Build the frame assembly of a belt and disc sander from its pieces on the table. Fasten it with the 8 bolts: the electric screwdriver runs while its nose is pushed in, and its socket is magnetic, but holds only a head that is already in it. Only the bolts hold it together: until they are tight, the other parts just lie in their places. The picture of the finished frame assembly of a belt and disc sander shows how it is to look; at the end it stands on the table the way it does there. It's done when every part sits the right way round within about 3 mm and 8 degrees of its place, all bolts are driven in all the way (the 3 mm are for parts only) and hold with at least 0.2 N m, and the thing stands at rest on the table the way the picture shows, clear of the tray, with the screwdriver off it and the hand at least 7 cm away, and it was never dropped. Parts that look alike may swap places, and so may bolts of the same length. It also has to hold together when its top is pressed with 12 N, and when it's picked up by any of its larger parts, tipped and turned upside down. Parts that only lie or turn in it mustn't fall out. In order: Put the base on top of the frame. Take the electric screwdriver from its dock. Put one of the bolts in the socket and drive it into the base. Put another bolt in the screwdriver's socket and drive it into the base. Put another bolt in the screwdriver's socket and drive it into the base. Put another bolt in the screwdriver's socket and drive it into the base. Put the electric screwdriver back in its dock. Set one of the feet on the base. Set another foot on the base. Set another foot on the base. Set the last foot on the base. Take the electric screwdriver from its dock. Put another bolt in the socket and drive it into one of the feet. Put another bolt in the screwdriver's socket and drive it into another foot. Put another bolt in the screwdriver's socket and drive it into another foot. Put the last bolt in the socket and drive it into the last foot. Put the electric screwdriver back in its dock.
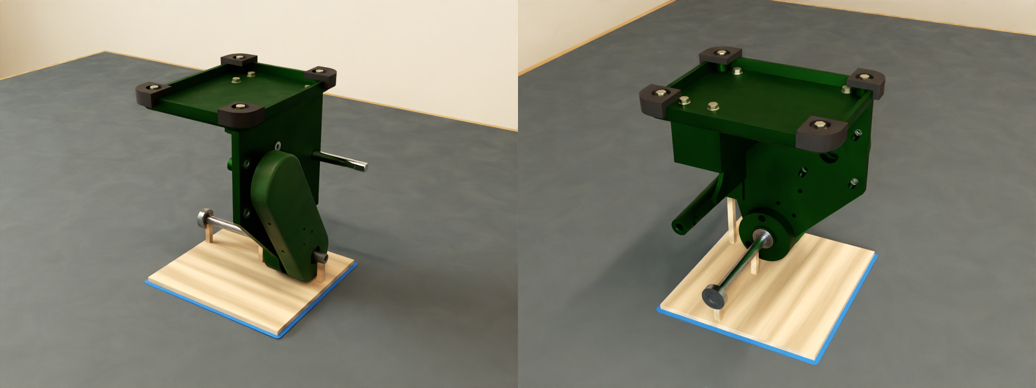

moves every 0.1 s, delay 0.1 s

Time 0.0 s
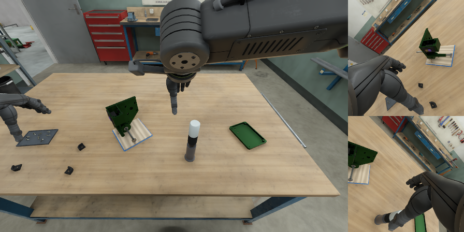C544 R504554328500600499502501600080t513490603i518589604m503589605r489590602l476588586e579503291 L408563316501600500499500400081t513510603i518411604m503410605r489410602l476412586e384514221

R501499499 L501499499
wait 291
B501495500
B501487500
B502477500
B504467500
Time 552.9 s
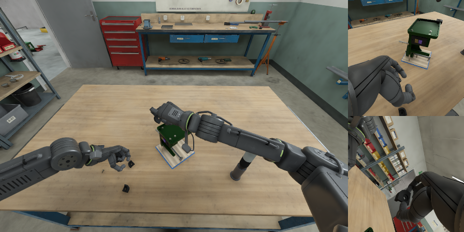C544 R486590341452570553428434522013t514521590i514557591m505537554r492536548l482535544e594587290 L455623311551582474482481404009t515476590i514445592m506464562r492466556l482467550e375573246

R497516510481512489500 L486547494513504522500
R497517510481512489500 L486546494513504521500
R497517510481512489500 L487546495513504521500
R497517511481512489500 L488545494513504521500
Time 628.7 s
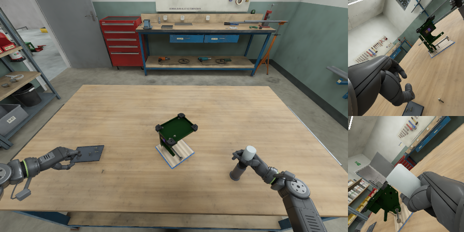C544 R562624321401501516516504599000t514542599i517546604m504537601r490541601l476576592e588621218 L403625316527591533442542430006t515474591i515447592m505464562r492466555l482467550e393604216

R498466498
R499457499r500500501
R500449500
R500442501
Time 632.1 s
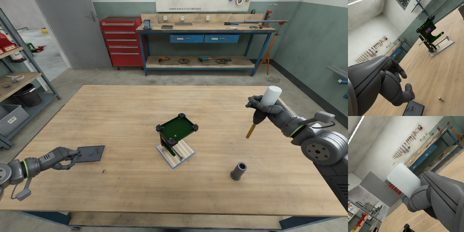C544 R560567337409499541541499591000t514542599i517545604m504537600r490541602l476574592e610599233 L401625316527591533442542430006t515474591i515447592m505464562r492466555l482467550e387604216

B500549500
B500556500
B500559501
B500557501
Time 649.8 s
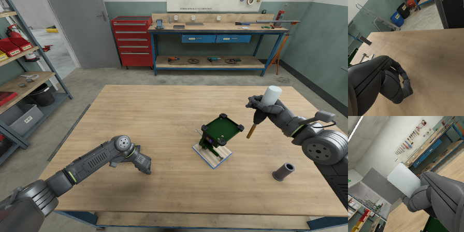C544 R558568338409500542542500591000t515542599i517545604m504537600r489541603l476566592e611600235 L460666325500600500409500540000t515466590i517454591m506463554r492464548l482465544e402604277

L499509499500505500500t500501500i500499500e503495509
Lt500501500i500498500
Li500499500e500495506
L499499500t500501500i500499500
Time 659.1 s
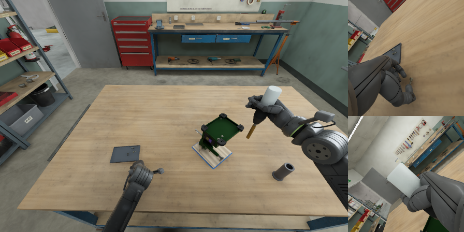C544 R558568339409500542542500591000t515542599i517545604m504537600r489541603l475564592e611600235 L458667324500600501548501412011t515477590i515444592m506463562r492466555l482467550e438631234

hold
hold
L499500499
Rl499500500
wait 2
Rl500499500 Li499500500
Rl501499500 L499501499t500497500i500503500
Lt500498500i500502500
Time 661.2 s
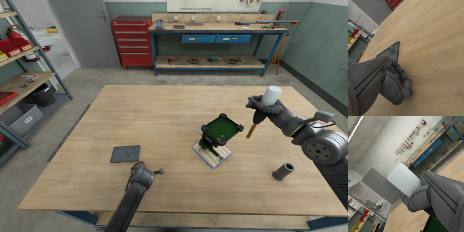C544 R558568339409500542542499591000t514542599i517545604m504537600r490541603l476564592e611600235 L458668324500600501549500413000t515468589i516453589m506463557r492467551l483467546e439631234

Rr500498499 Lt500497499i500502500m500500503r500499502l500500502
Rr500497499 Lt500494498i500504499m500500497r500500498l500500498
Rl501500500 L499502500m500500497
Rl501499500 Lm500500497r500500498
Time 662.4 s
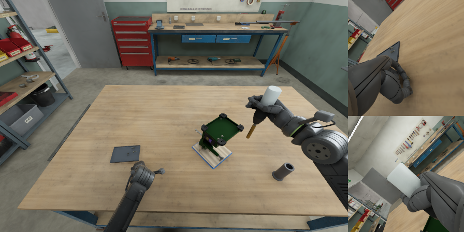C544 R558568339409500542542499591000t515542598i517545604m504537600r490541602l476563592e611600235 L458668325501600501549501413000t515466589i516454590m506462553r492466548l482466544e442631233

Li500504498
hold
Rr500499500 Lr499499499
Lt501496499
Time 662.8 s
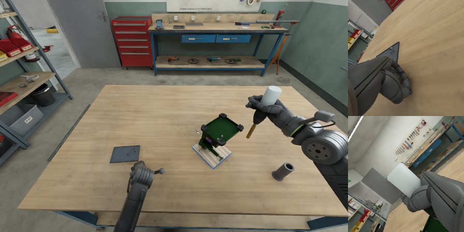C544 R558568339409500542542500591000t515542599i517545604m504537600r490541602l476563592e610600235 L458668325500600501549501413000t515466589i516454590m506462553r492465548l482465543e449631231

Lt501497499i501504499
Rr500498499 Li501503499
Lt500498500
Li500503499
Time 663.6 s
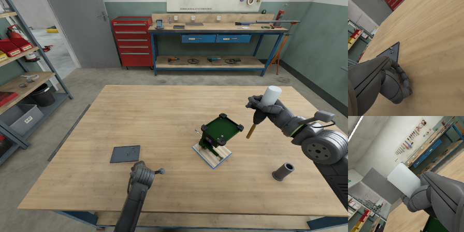C544 R558568339409500542542500591000t515542599i517545604m504537600r489541602l476563592e611600235 L458668325500600501549501413000t515466589i516454590m506462553r491464547l482465543e449631231

hold
Lr500500501
R496499498499500500500
R490502497496500502500l499500500 L499501498i500502500e496501501
R481505497492499505500r501499500 Le492501502
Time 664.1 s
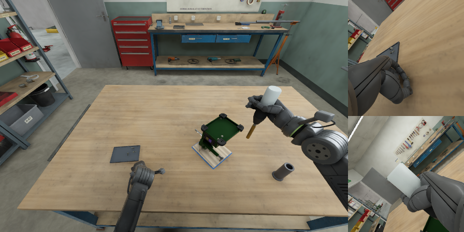C544 R557568338409500542542500591000t515542599i517545604m504537600r489541602l476563592e610601235 L458668325500600501549501413000t515466589i516454590m506462554r491464548l482465543e449631231

R473508496489499508500 L498499498e489501503
R467510495486498510500l501500500 L498498499
R464512495484498512500 L499494499
R461513495483498513500 L499491498i501503499e496500501
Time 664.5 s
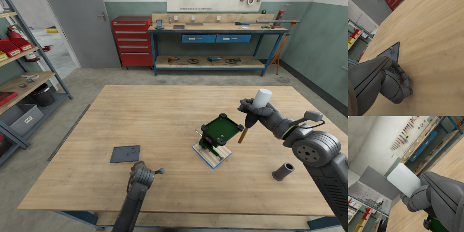C544 R549571337409496540539516590000t515542599i517545604m504537600r490541603l475563592e603608239 L458668324500600500549500413000t515466589i516454591m506462554r491464548l482465543e446631231

R459514495482498514500 L499488498502501499500
R457514495482498514500 L498487498503502498500t500497499
R457514494483498513500 L498487498505504496500i500503498
R457514494485497513500 L497488497506506494500
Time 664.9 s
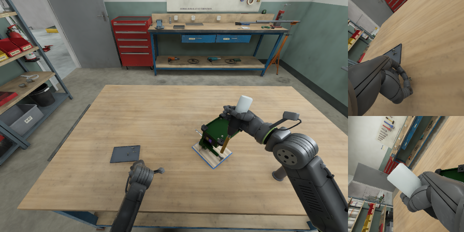C544 R535576336409489540533541585000t515542599i517545604m504537600r490541603l476563592e593617244 L458664324501600503548502412000t515466589i516454591m506462554r491464548l482465543e445631230

R457514494490497513500 L496490497508508492500
R456515494495497513500 L495492497510510491500e466497486
R456516495502497513500 L495493496511511490500t500497499e456494486
R456516495508497513500 L496494496512512489500
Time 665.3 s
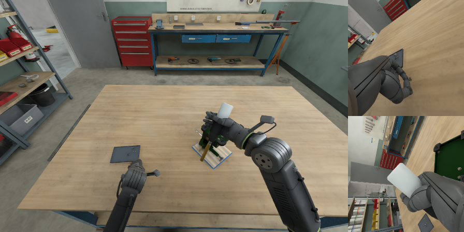C544 R521581335410478539522554581000t515542599i517545604m504537600r490541603l476563592e579624244 L458661324511599511539506408000t515466590i516454591m506462554r491464548l482465543e435630226

R457517496513498514500 L496494495512512489500e467492481
R457517496516498514500 L495494495512512489500
R457517495518498514500 L495493496512511489500
R457517495518498514500 L495494496512511489500
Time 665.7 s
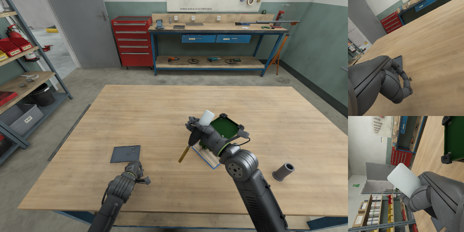C544 R507586334415458531511544589000t515542599i517545604m504537600r490541603l476563592e569629239 L457659323525594522528515405000t515466590i516454591m506462554r491464548l482465543e424627220

R460516495517498514500 L495494497512511489500
R464515496515499512500t507525482 L495494496512511489500
R470513496512499510500r500499500 L496494496511511489500
R477511496510499508500 L496494496508510489500
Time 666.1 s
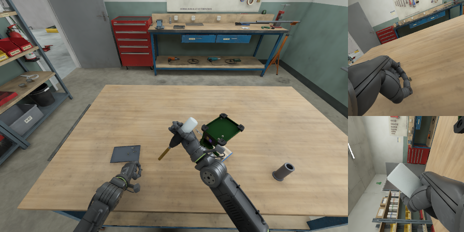C544 R494591332422440520503527596000t515542598i517545604m504537600r490541603l476563592e569628244 L456657322540587530518525405000t515466590i516454591m506462554r491464548l482465543e413623217

R486507497 L496494497504509488500
L496494498499508488500
L497494499494507487500
Rl499500500 L497493499490506487500
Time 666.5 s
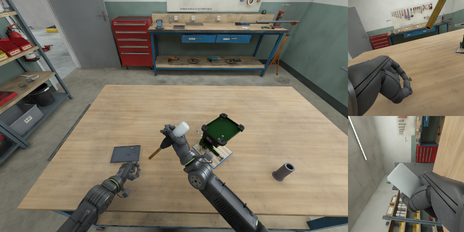C544 R489593331426434515501520598000t515542598i517545604m504537600r490542603l476563592e569628248 L455655322554579529511527404000t515466590i516454591m506462554r491464548l482465543e400616221

L497494499488505488500
L496493499487505488500i501504498
Rl501499500 L496493499486505488500
L496493498485505488500
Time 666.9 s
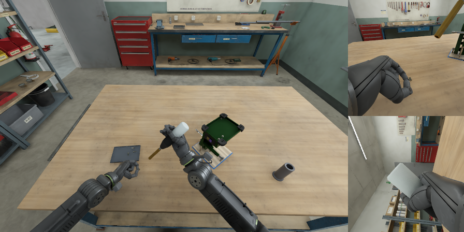C544 R489593331426435515501521598000t515542598i517545604m504537600r490542603l475563592e569628247 L454653321567573514508512401000t515466590i516454591m506462554r491464548l482465543e389608230

L496493498485505488500
Rr500498499 L496494498485505488500
L496494499486504488500
L495495499486504489500
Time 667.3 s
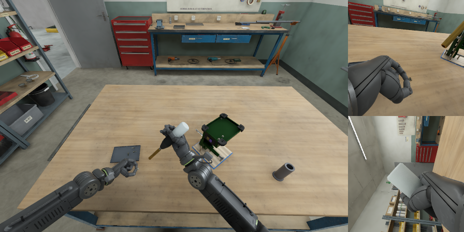C544 R489593331426435515501521598000t515542598i517545604m504537600r490541603l476563592e569628247 L454651320577564498503494400000t515466590i516455591m506462554r491464548l482465543e380597241

Rl499500500 L496494499486504489500
L497494499487504490500
L498495499489504491500
Rl501500500 L500496499492503492500
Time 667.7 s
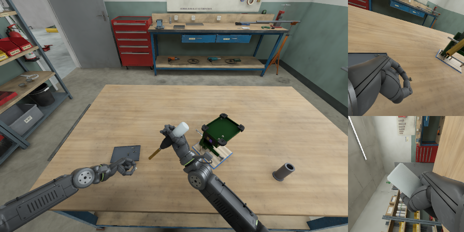C544 R489593331426435515501521598000t515542598i517545604m504537600r490541602l475563592e569628247 L452649320584553486497478402000t515466590i516455591m506462554r491464548l482465543e379594245

L500497499495502495500
L501498499
hold
Rl499500500
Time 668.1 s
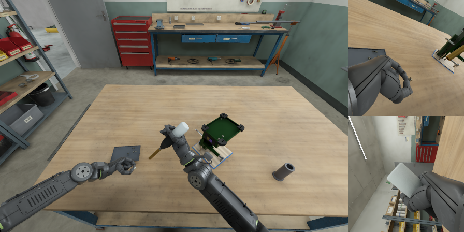C544 R489593331426435515501521598000t515542598i517545604m504537600r490541602l476563592e569628247 L452649320586547481493473404000t515466590i516455591m506462554r491464548l482465543e380595245

hold
hold
Rl500499500
hold
Rl501499500
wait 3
Rl500500501
hold
hold
Rl500502500
hold
Rl500503500
Rr500499500
Rt507525483
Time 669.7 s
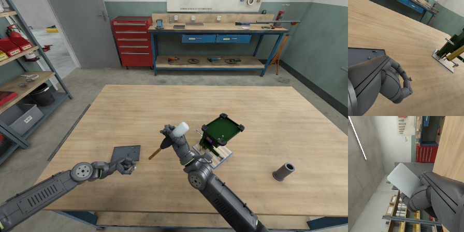C544 R489593331426435515501521598000t515542598i517545604m504536600r489541603l476567592e569628247 L452649320586547481493473404000t515466590i516455591m506462554r491464548l482465543e380595245

Rl500501500
Rr500500501
Lt500498500
hold
Rr500500499
R497500498502500500500r500500499
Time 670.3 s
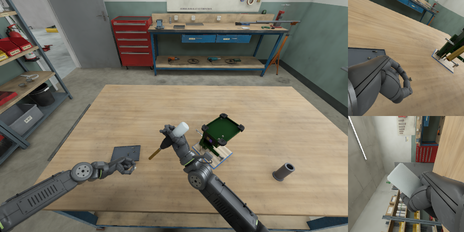C544 R489593331426435515501521598000t515542599i517545604m504536600r489543604l476567592e569628247 L452649320586547481493473404000t515465590i516455591m506462554r491464548l482465543e380595245

R492505495503499501500r500499499
R486510492505498501500r501494498
R480514488507497501500 L501499499t501498499
R477516487508497501500r501496499
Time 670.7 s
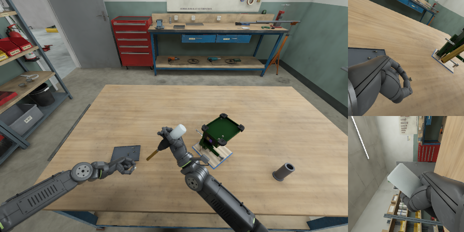C544 R485596329426433510500515599000t515542599i517545604m504536600r490540603l476567592e568627250 L452649320586547481493473404000t515465590i516455591m506462554r491464548l482465543e380595245

R476518486507497501500r500501501 L502498499
R478517488506498500500r500503501
R482515491505498500500 L502498499t500498499
R486512494r500499499
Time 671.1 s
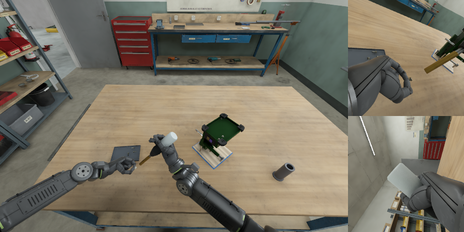C544 R477603325427432503497508600000t515542599i517545604m504536600r490543604l476567592e565628253 L452648320586547481493473404000t515466590i516455591m506462554r491464548l482465543e380595245

R490509496r501495498
R494506498
Rl501500500
Rr500499500 L501498498
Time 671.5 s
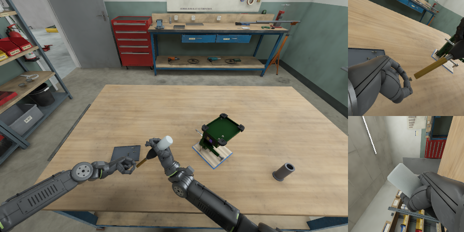C544 R475606324427432502496506600000t515542599i517545604m504536600r490540602l476567592e563628255 L452648320586547481493473404000t515466590i516455591m506462554r491464548l482465543e380595245

Rr499500500
hold
Rl499500500
hold
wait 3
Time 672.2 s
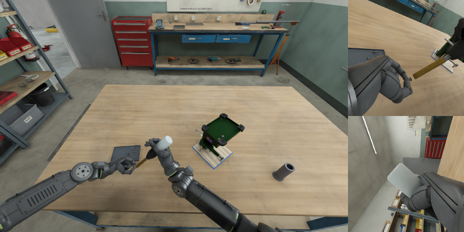C544 R475606325427432502496507600000t515542599i517545604m504536600r489541603l475568592e563628255 L453648320586547481493473404000t515466590i516455591m506462554r491464548l482465543e379595245

Rl501500500
hold
hold
hold
Rl499500500
hold
hold
Rl500499500
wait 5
L502499500
L503498500
L504497500
Rt506524484 L504497500
L503497500
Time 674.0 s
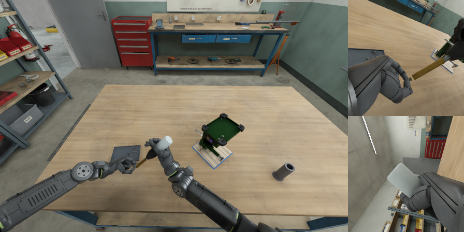C544 R475606325427432502496507600000t515542599i517545604m504536600r489541603l475567592e563628255 L453647320586547481493473404000t515466590i516455591m506462554r491464548l482465543e379595245

Rr501498499
L502498499
L502499499
hold
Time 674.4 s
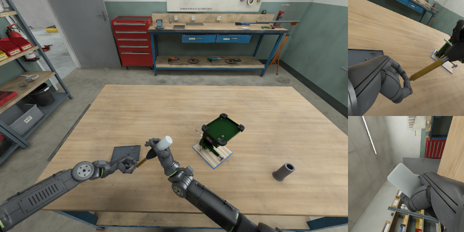C544 R475606325427432502496507600000t515542599i517545604m504536600r490541602l475567592e563628255 L454647320586547481493473404000t515466590i516455591m506462554r491464548l482465543e379595246

L501499500
Rl501499500
L500498500
hold
L500498499
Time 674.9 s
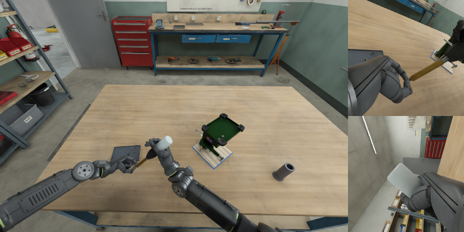C544 R475606325427432502496507600000t514542599i517545604m504536600r490541602l476567592e563628255 L454647320586547481493473404000t515466590i516455591m506462554r491464548l482465543e380595246

Rl499500500 L500498498
hold
L501499497
hold
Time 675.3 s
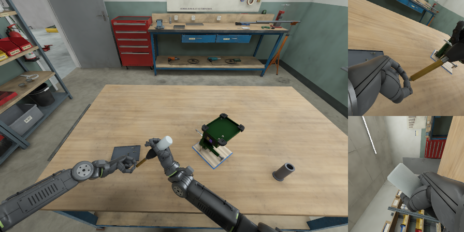C544 R475606325427432502496507600000t515542599i517545604m504536600r490541602l475567592e563628255 L453647320586547481493473404000t515466590i516455591m506462554r491464548l482465543e379594246

Rl501499500 L502500497
L502500498
hold
L501499500
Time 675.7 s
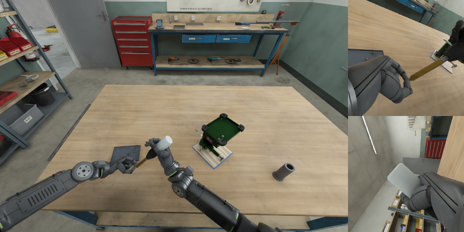C544 R475606325427432502496507600000t515542599i517545604m504536600r490541602l476566592e563628255 L454647320586547481493473404000t515466590i516455591m506462554r491464548l482465543e379595245

L501498500
hold
Rl499500500
hold
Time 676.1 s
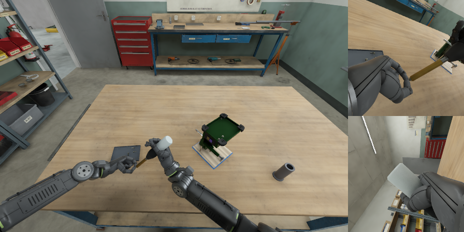C544 R475606325427432502496507600000t515542599i517545604m504536600r490541602l476566592e563628255 L454647320586547481493473404000t515466590i516455591m506462554r491464548l482465543e379594246

hold
Rl500499500
Rl501499500
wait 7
Rt507525484
Rl499500500
Rt507525483
hold
Rl501500500
hold
hold
L502499499
Rl499500500 L502498499
Rr500499500
L502498500
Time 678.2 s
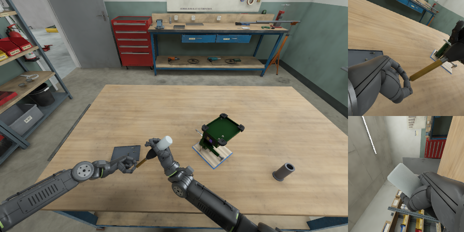C544 R475606325427432502496507600000t515542599i517545604m504536600r490541602l476566592e563628255 L454646320586547481493473404000t515466590i516455591m506462554r491464548l482465543e379594246

Rl500499500
Rl501499500
hold
hold
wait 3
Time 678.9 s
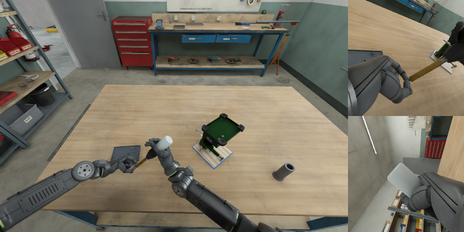C544 R475606325427432502496507600000t515542599i517545604m504536600r490541603l475565592e563628255 L454646320586547481493473404000t515466590i516455591m506462554r491464548l482465543e379595246

Rl499500500
hold
hold
Rl500499500
Rl501499500
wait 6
Rl499500500
hold
hold
Rl500499500
Rl501499500 Lt501497499
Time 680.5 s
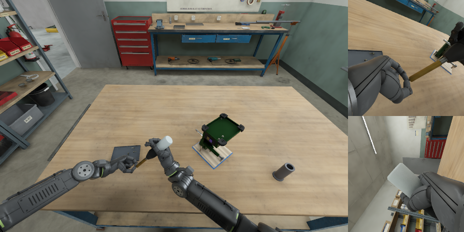C544 R475606325427432502496507600000t515542599i517545604m504536600r490541603l476564592e563628255 L454646320586547481493473404000t515466590i516455591m506462554r491464548l482465543e379595246

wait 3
L501498499
L502499499
Lt500499500i500501499
L502499499t500501500i500499500
hold
Lt500502500i500498500
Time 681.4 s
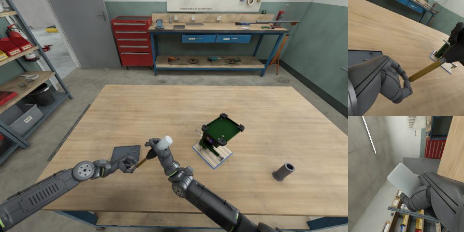C544 R475606325427432502496507600000t515542599i517545604m504536600r490541603l476564592e563628255 L455646320586547481493473404000t515467590i516454591m506462554r491464548l482465543e379595246

Rl499500500 Lt500503500i500498500m500500501r500500501l500500501
Lt500502500
Li500499500
L500499499t500502500i499498500m500501501r500501501
Rl501499500 L498499499t500504500i499496500m500501504r500500502l500500501
L496499499t500503500i499498500m500500505r500499503l501502503
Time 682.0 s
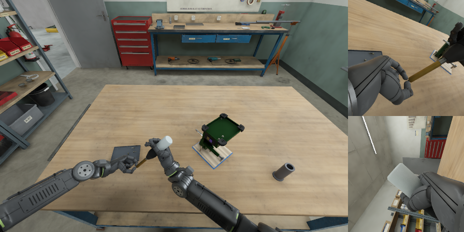C544 R475606325427432502496507600000t515542599i517545604m504536600r490541603l475564592e563628255 L454646320586547481493473404000t514470590i516451591m506463555r491465549l482465544e379594246

R501497499 L492499500501501500500t500504500i499497500m500500505r500500503
R503494500 L488500501501502501500m499500504l500501502
R508486503500501498500 L486500504503504502500r500500502l500500501
R514478506500502496500 L486500507505507504500r500500502l500500501
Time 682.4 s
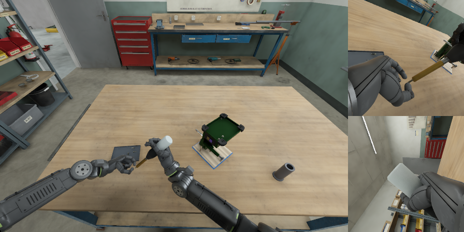C544 R475605325427432502496507600000t515542599i517545604m504536600r490541603l476564592e563628255 L451646321586547480492473404006t514474590i515448591m505463561r491465553l482467547e379594245

R521468510500504493500 L489500510508511506500m500500501l501501502
R527460514500505490500 L491499513511514508500l500500501
R530453517500506487500 L492499514512516509500r500501501l500500502
R532448519500507485500 L494499515513517510500
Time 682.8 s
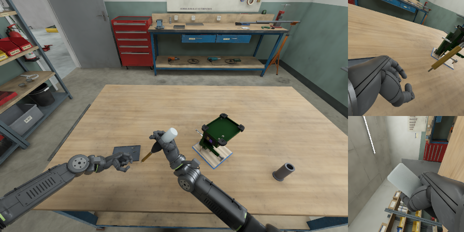C544 R482595329421439505501507600000t515542599i517545604m504536600r490541603l476564592e568627253 L447647325579555474481482404006t514474590i515447591m505463562r491465554l482467549e381596248

R534445520500507484500 L494499515513517510500
R536445522499508484500e498498508 L495499515513517510500
R538448523499508483500 L495498515514518510500
R541454525499509482500 L495498515514518510500
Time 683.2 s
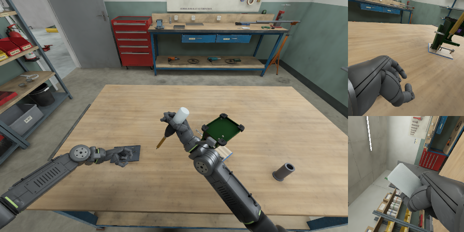C544 R492577337412454512510506599000t515542599i517545604m504536600r490541603l476564592e569626255 L444647330566568469463493407006t514474590i515447591m505463562r491466555l482467550e384598255

R543463526500510481500 L494499515514518510500
R544473526500510481500l499500500 L494500514513518510500
R545484527499510481500 L494501514513518510500
R544492528499510481500 L495502513513518509500
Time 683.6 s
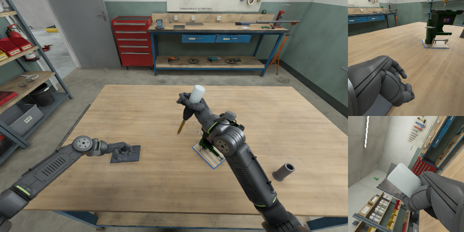C544 R506567346406475522522504598000t515542599i517545604m504536600r490541603l475564592e578620264 L442647335551580468445502417006t514474590i515447591m505463562r491466555l482467550e387599261

R540499526499509482500l501499500 L496504513513519509500
R534504522500507484500 L497506513513519508500
R524507515500505489500 L496508513513520508500
R515509509500504493500 L496508512513520508500
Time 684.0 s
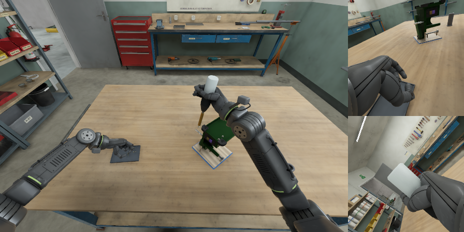C544 R518568355405494531531499595000t515542599i517545604m504536600r490541603l476563592e588612267 L440649340536589471427507432006t514474590i515447591m505463562r491466555l482467550e391600268

R508506503 L496509511513520508500
R503503500l499500500 L495509511512519508500
R501500499 L496509511512519507500
R500499499500500499500 L495509512512520508500
